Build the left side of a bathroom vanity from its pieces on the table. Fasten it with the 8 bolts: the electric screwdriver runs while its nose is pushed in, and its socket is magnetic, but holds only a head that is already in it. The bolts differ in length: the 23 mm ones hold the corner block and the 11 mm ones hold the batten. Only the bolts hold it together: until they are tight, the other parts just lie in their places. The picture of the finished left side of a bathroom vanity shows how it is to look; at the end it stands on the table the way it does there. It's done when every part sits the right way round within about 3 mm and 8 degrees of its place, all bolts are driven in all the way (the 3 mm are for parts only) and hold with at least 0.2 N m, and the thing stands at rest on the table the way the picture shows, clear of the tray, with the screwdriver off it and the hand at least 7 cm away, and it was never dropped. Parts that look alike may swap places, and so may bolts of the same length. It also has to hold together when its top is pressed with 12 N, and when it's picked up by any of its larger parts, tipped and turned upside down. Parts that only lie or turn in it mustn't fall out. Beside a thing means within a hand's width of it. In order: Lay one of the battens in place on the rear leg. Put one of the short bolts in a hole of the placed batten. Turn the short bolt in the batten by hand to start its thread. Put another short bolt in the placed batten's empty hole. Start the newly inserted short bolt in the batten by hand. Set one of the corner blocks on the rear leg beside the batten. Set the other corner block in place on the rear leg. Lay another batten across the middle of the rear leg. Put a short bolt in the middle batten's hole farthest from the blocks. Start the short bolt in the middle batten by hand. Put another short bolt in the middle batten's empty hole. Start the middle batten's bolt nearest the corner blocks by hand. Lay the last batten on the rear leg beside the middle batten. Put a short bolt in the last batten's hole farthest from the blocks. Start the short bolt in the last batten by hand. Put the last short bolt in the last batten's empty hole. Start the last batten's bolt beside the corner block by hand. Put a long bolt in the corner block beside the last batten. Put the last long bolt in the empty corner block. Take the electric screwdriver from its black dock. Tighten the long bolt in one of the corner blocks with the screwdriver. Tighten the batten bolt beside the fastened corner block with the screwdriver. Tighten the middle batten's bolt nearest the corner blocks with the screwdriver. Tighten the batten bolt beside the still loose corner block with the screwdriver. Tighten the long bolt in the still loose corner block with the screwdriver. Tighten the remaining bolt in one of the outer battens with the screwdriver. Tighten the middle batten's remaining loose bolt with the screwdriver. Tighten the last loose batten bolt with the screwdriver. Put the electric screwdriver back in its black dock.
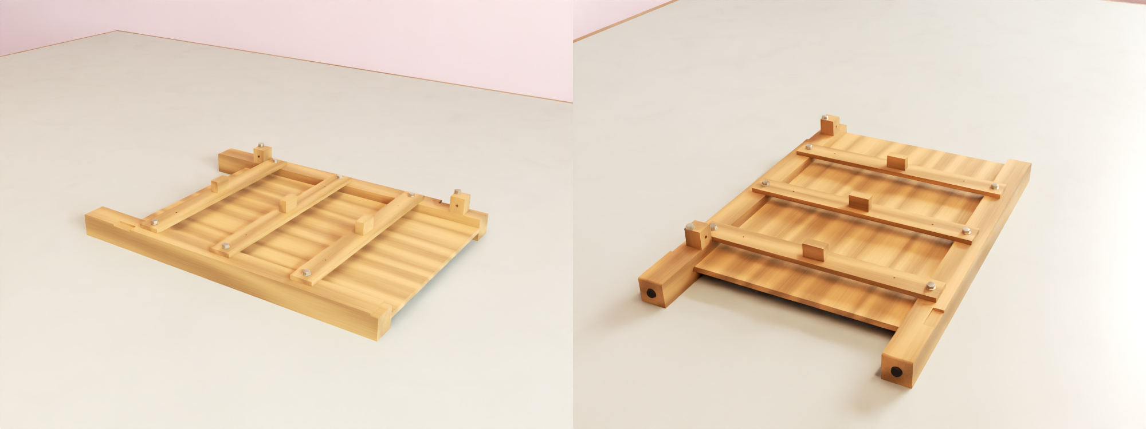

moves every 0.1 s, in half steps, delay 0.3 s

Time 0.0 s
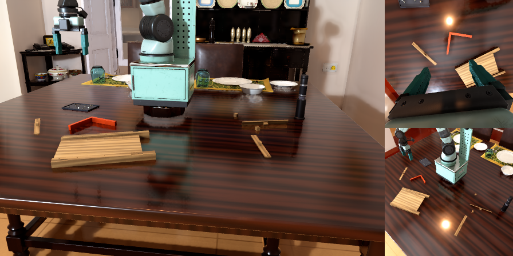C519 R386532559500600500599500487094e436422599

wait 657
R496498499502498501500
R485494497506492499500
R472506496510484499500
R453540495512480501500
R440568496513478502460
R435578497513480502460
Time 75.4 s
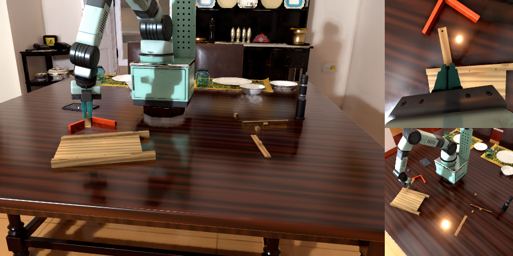C519 R413582521486595529595505530007e438457544

R596516446502506497500
R588520451504506498500
R583528455505506496500
R563536467504506498500
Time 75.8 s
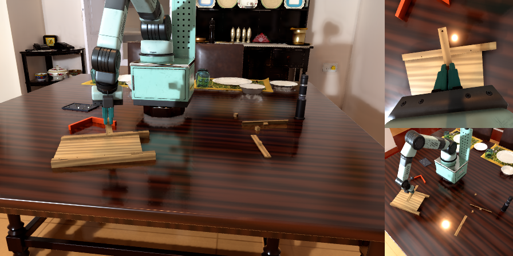C519 R432585511489594531596503527007e449463539

R537540481
R516534494501502498500
R503518499
hold
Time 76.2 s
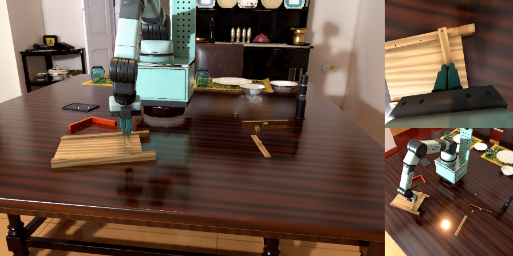C519 R445592504491594534597501523007e455472533

R500500500
hold
hold
hold
hold
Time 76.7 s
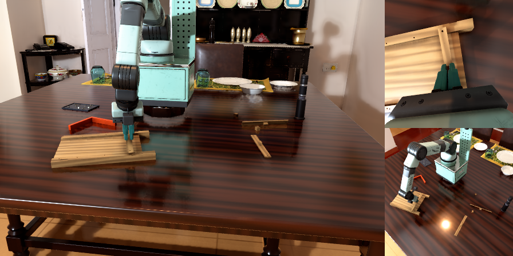C519 R446594504492594534597500522007e455474532

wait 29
R501502503
R501504506
R502506504
hold
R500502500
R500502500
hold
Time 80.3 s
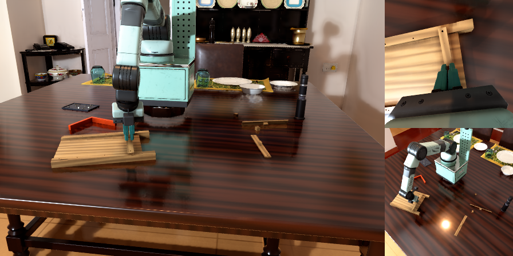C519 R446595504492594534597500522007e455474532

R500502500
R500502500
R500502500
R500502500
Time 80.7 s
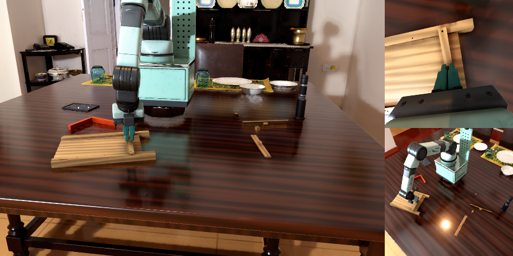C519 R446595504492594534597500522007e455475532

R500504500
R500500500
hold
hold
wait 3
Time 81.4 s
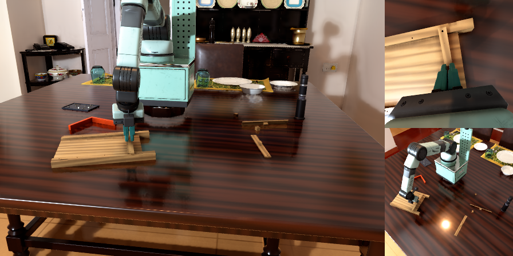C519 R446595504492594534597500522007e455475532

hold
hold
hold
hold
hold
hold
hold
hold
hold
hold
hold
hold
hold
hold
hold
hold
hold
hold
hold
hold
hold
hold
hold
hold
hold
hold
hold
hold
hold
hold
hold
hold
hold
hold
hold
hold
hold
hold
hold
hold
hold
hold
hold
hold
hold
hold
hold
hold
hold
R502500501
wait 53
R500500500500500500515
R500500500500500500510
hold
hold
hold
hold
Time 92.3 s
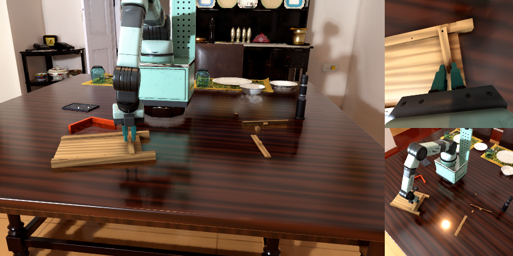C519 R446595505492594535597500522022e455475532

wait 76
R500498500
R496480507499498497500
R488458514500494493500
R472448532498486482500
R454452551493478471500
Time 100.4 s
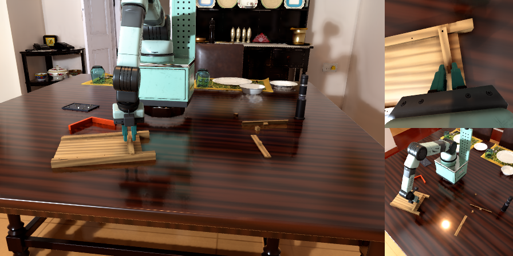C519 R446594505492594534597499523017e454473533

R437460566491476467500
R429468570489476469494
R426478571490480472500
R429484570489482476500
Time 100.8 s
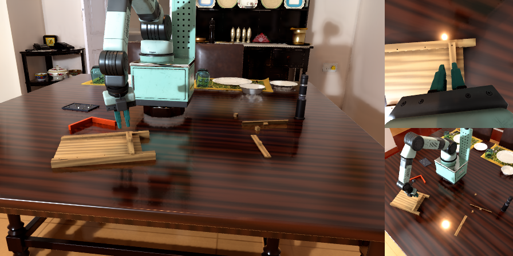C519 R437584515505595530592484536017e439460542

R431488574490482479500
R437488576489484481500
R441490578489486481500
R440490583489486483500
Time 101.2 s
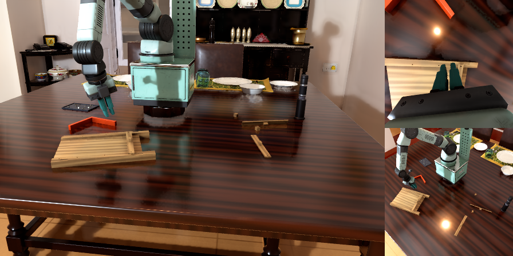C519 R420580532520595524580470553011e419453556

R441494585488486485500
R439498584487486484500
R439502587487486484500
R449504586487486487500
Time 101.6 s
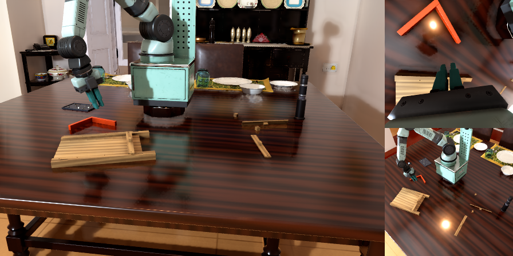C519 R408578547528594519571466562011e404451572

R449504591486486488500
R448504588484488487500
R447504590484488487500
R449502591484488487500
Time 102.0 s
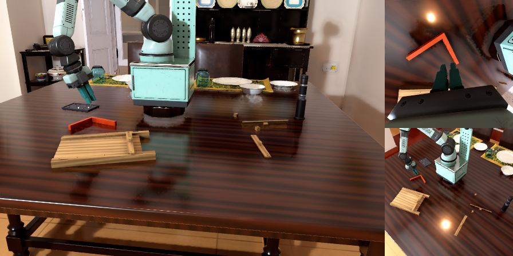C519 R396579566537592513560466572011e392452591

R451504592482488488500
R457508589480486487500
R460514589479486488500
R461522591477486487500
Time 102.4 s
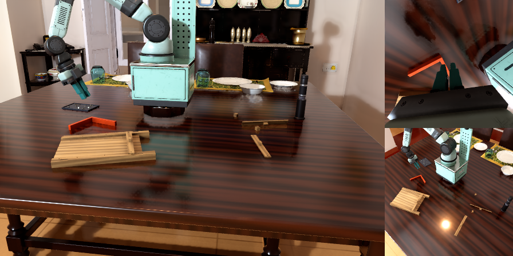C519 R384580588546589503549472582011e385455612

R462530593473486487500
R467534589468486486500
R473542580467486488500
R477550567468488491500
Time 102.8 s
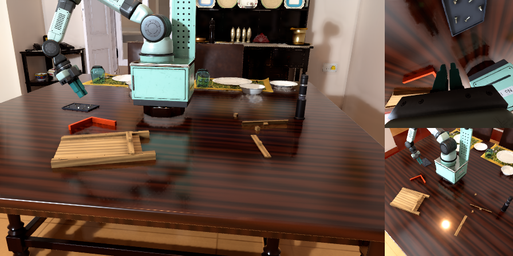C519 R376584605554584494539481590011e380465633

R485548540479492496500
R492542519491496499500
R497526505
R499510502500500500500
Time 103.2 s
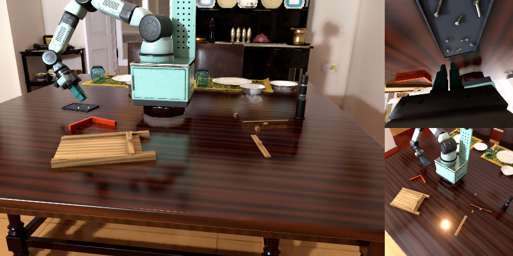C519 R371593619561577482530499595011e378481650

hold
hold
hold
hold
hold
